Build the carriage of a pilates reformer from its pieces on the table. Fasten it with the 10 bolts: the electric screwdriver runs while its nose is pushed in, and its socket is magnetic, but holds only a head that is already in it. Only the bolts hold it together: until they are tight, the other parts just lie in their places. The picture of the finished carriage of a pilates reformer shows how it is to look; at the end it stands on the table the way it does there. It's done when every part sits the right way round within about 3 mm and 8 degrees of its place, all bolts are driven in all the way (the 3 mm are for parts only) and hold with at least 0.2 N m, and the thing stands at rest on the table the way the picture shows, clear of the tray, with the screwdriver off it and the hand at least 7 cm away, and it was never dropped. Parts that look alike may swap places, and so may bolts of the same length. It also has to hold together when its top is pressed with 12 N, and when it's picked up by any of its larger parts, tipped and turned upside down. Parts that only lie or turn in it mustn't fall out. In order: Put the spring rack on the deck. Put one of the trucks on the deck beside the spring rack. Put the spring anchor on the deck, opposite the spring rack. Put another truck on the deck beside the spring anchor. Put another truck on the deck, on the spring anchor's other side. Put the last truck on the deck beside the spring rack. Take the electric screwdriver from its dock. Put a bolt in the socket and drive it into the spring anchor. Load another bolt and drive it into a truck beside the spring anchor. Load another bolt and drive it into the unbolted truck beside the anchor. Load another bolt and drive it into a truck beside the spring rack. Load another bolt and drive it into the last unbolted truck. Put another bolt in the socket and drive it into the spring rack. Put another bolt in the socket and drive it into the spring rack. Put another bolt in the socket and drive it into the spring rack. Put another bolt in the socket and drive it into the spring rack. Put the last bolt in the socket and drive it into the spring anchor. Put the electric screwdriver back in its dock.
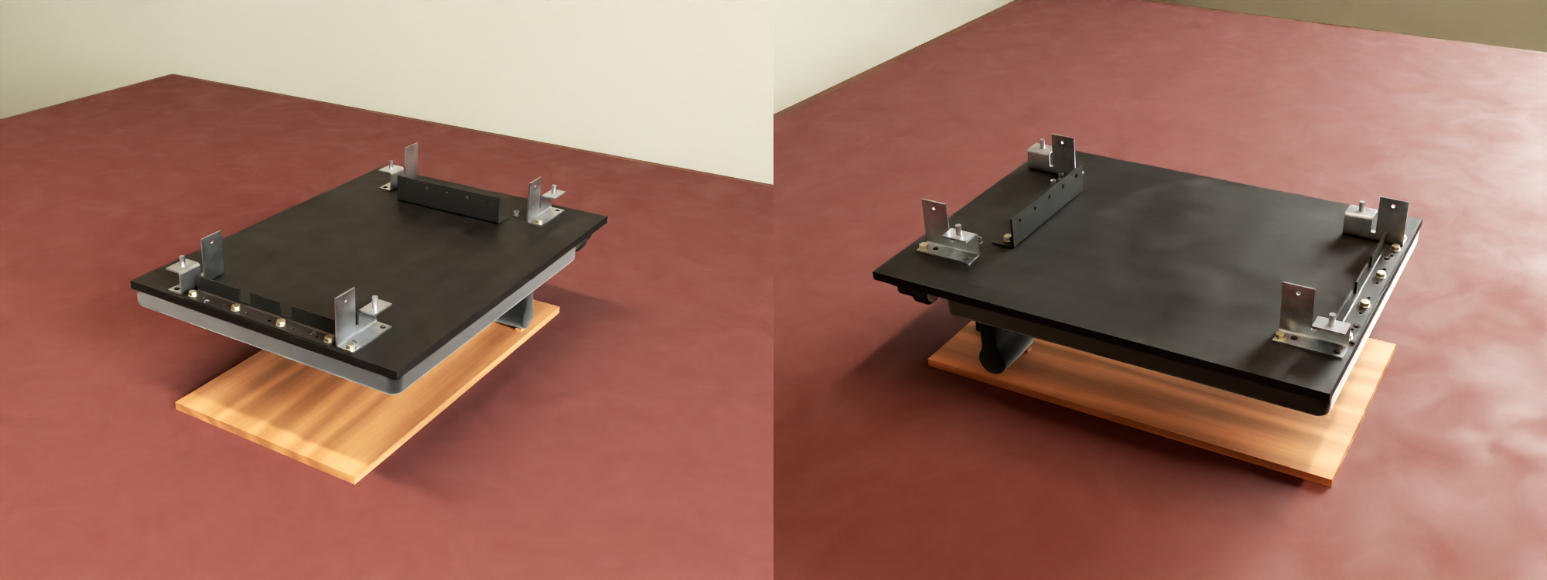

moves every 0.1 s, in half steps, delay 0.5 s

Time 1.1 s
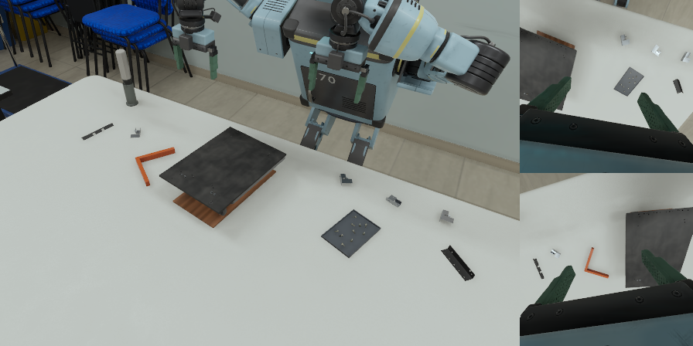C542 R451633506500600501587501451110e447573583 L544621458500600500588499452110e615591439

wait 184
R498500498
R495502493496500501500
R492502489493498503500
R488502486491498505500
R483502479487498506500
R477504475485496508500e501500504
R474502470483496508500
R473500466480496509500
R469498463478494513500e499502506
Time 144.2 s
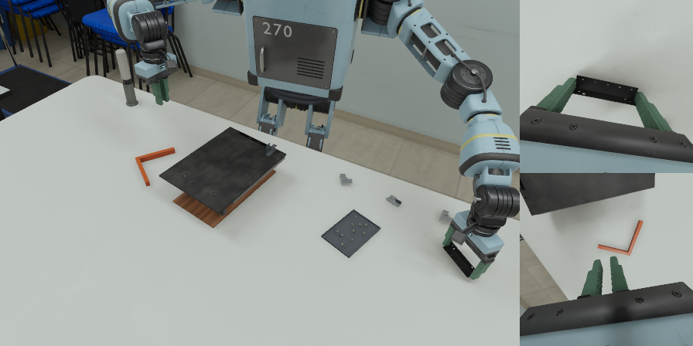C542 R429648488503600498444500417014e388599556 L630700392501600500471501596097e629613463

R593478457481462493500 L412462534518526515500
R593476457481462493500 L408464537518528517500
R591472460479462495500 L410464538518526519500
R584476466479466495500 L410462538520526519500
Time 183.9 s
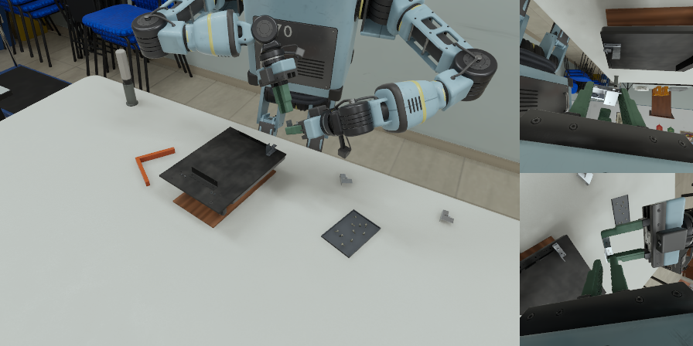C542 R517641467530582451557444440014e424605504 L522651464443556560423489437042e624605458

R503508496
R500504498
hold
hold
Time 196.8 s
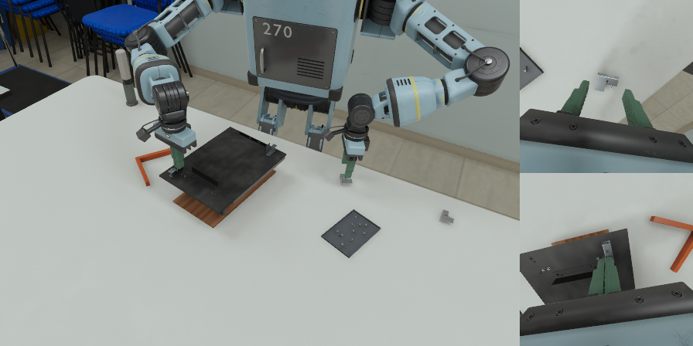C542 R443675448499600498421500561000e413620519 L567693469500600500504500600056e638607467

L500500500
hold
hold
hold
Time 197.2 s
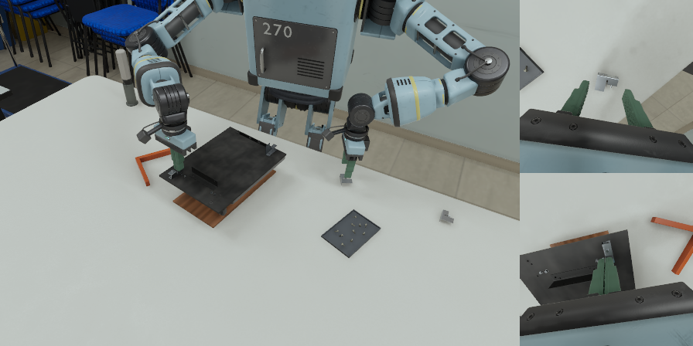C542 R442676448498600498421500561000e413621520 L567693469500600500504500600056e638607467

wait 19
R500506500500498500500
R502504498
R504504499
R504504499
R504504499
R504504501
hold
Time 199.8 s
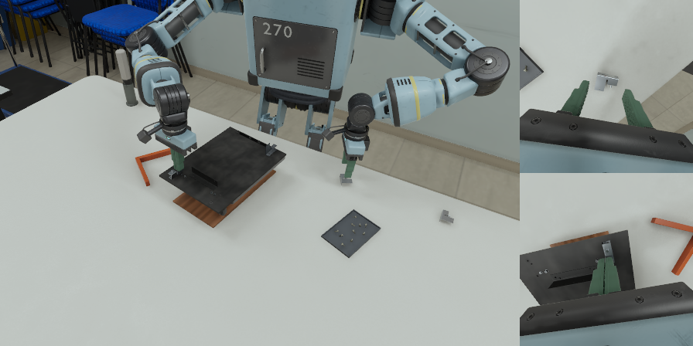C542 R442676448498600497420500561000e413621520 L567693469500600500504500600056e638607467

R500502500
hold
R500504500
hold
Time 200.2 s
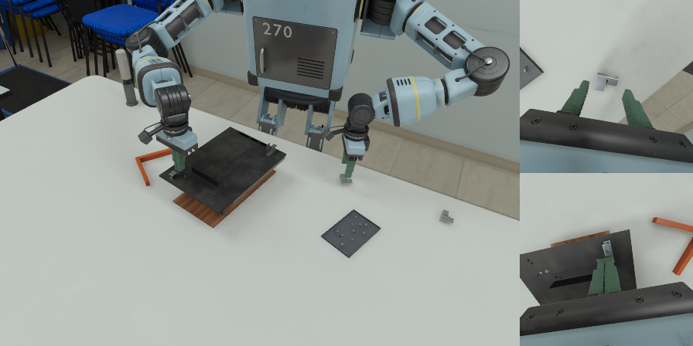C542 R443677447498600497420500560000e414621519 L567693469500600500504500600056e638607467

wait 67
R500502500500500498514
R500502500500500498511 L500506500
L500512500
L500522502
L502532502500498500500
L502536502
R500496500 L499536504
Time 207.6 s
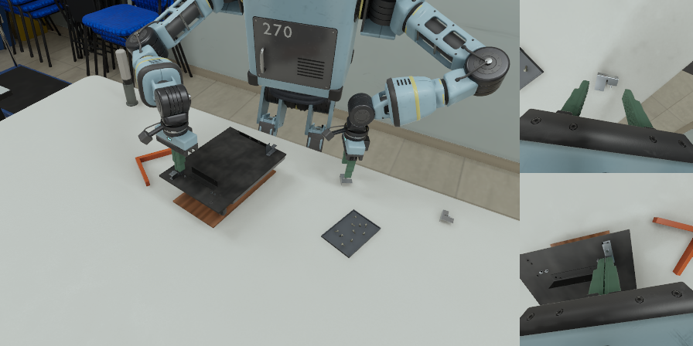C542 R443677447498600497420500561000e414621520 L567693469500600500504500600056e638607467

R500490500 L500530502
R498486500 L500522500
R498474500 L500514498
R500460500 L500506500500500500460
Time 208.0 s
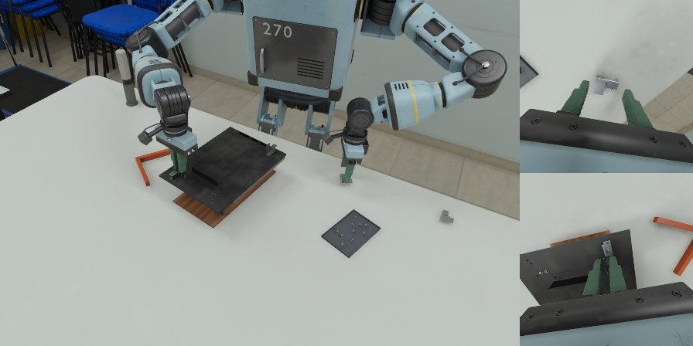C542 R443677447499600497420501560011e414621520 L568697469500600500504500600056e637609467

R500448500 L500502500500500500460
R498442502 L500500500500500500460
R498448502 L500500500500500500490
R500464500 L500500500500500500490
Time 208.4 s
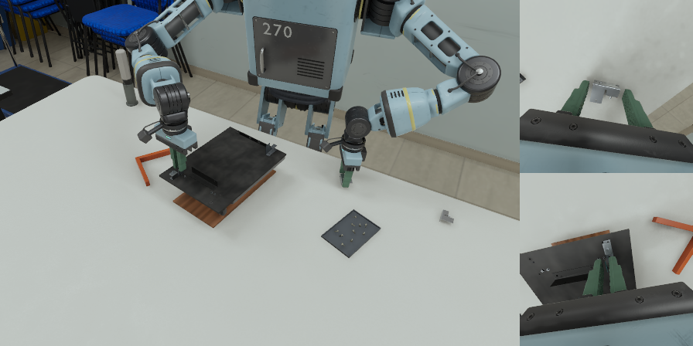C542 R443675447499600497420501560011e413621520 L568704470500600500503500600056e635613467

R502482500 L500500500500500500490
R502494500
hold
hold
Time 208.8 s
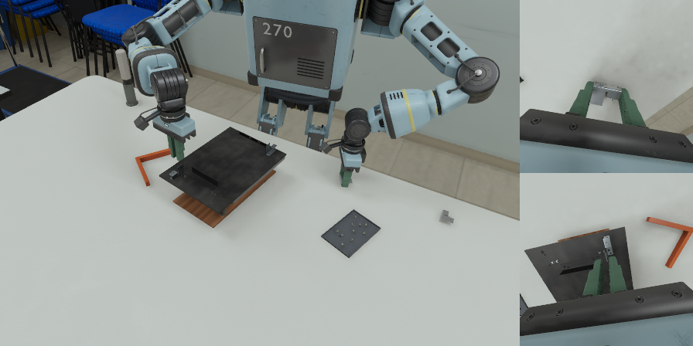C542 R443665447499600497420501560011e412616519 L568705470500600500504500600042e635613467

hold
hold
hold
hold
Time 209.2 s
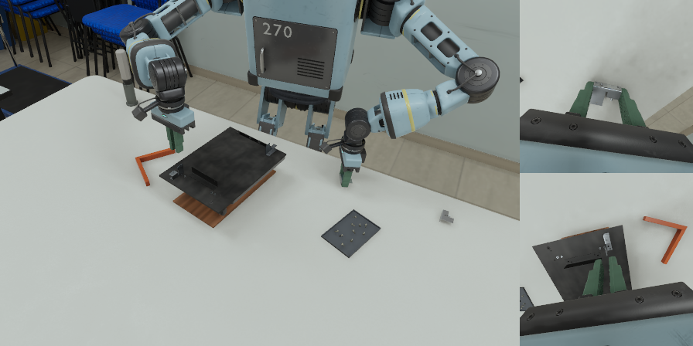C542 R443660448499600497420501560011e411614518 L568705470500600500504500600042e635613467

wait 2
R500500500500498500503 L500498500
R508496501503492494500 L500490500
R516490504508482489500 L500476500
R523484505511472481500 L500458502
R532480505512462473500 L496444501500502500500e508470497
R543474508513450466500 L488432500498512500500
R551466511514442458500e518484476 L476430501496526501500
R553464512511440449500e518480474 L454436499491546505500
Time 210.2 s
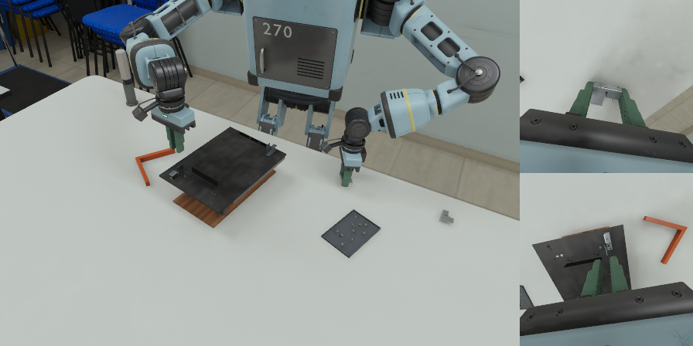C542 R443659448501600498419502558014e411614518 L568704470500600500503500600042e635613467

R551460509506442446500e516478476 L436440497487564506500
R553460512500444443500e517476478 L424442497483576506500
R551462511498448443500e519486479 L419444499479584505500
R547460509494454445500e521492481 L416442496475586503500
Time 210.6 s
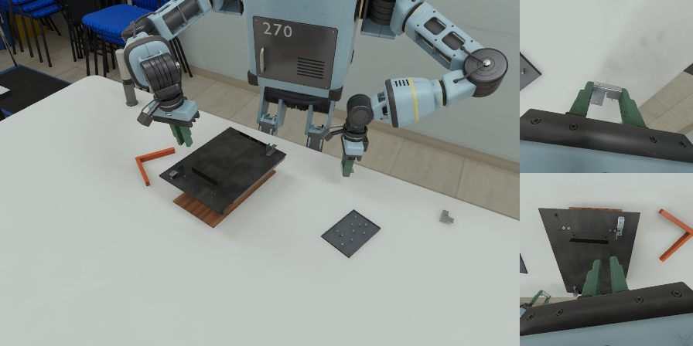C542 R450654449518598510407514534014e414613515 L566692470499600499507501600042e637607467

R543470510494460447500 L418446496476582501500
R543470510491466450500 L424446495476576499500
R542484514492474456500e517508492 L432452498476572497500e435456475
R542496518495482467500 L426448497472576496500
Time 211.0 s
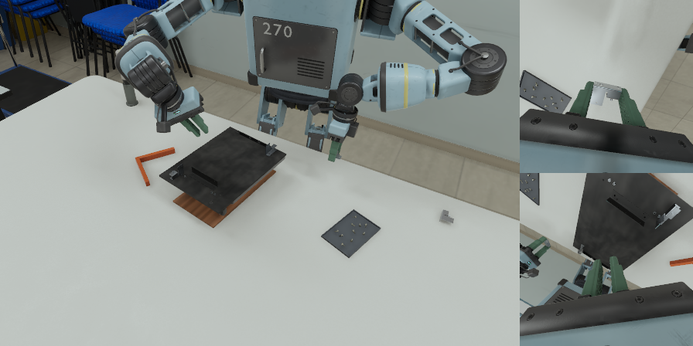C542 R462646452547583529414550494014e418608510 L553678469493599491550511586042e630602460

R538506520497490481500 L420446495467578493500
R532520519 L414444494465580489500
R524518516 L414442492464578487500e416434494
R518514513 L416442494462576486500
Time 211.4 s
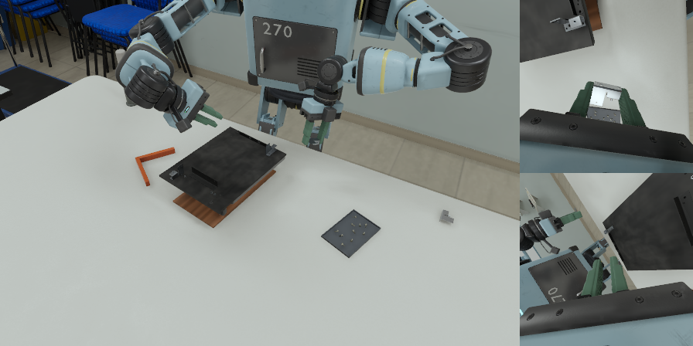C542 R472639454565563543447578467014e423609506 L535666469484597480590523537042e614595452

R512512512500500500500 L422450495462570484500
L432470492467556487500
L445494488477540491500
R500500498 L460516482487522494500
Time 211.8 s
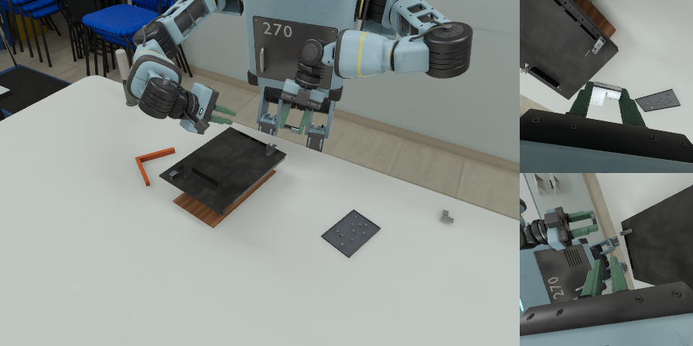C542 R481640458570553548464584460014e424612506 L518654468474592470595519474042e598584448

L474528482494510497500
L484526486
L493518491
L497510495
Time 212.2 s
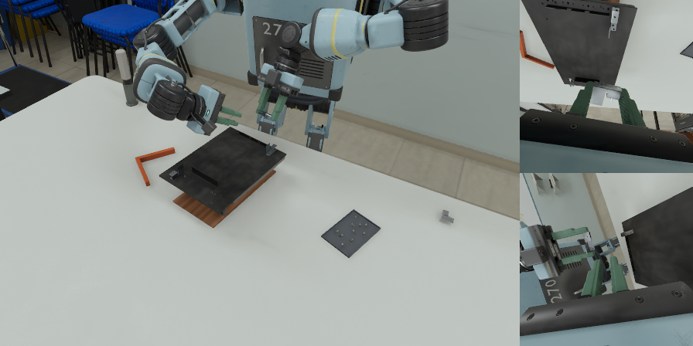C542 R484642460570553548464584460014e423614508 L500644467466585461570495428042e581572450

hold
hold
hold
hold
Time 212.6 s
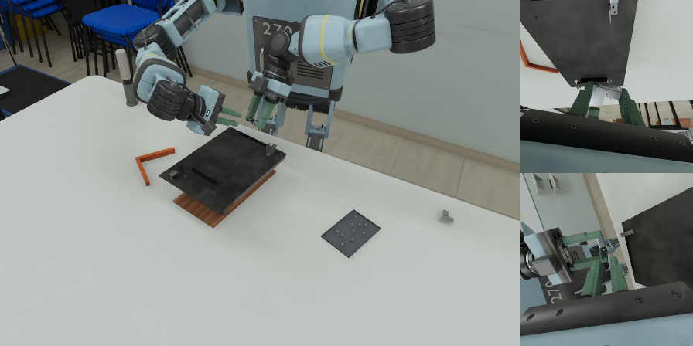C542 R484642460570553548464584460014e423614508 L494648463464584460561489422042e576574450

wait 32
R504502503500500498500
R509506505503500496500
R513510508505500497500
R517512510505500495500
R522514513505500495500
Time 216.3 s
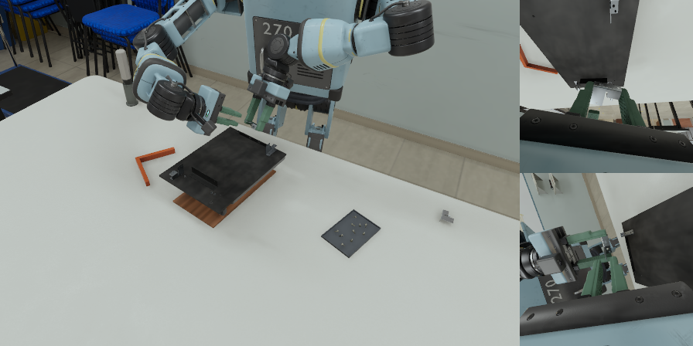C542 R484642460570553548464584460014e423614508 L493649463464584460561489422042e576575450

R524516514505502497500
R521512511
R515508510
R507504505
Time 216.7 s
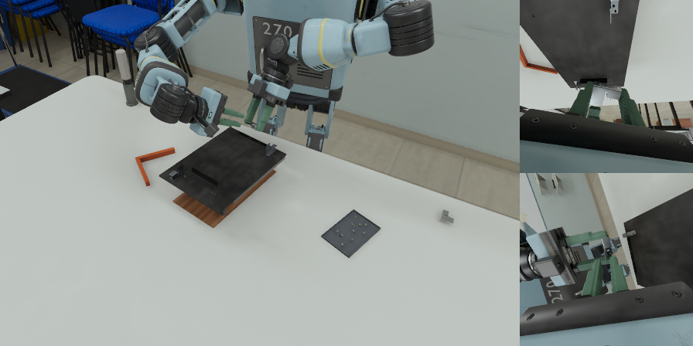C542 R486644461572550549466586462014e424616508 L493650463464584460561489422042e576575450

R504504503
hold
R500500500500500500486
R500500500
